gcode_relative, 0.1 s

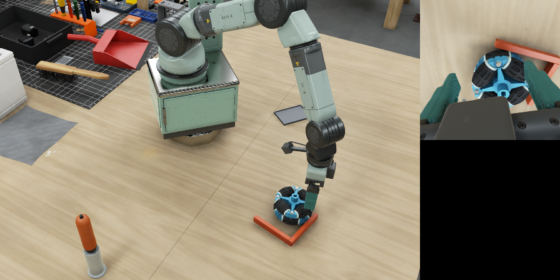R 459 228 88, 0 0 -100, 85 -52 0, 94. Camera 1254 -290 1082, -72 20 -66, 27 96 0

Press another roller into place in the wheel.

G91 G1 X0.1 Y0.6 Z-4.1
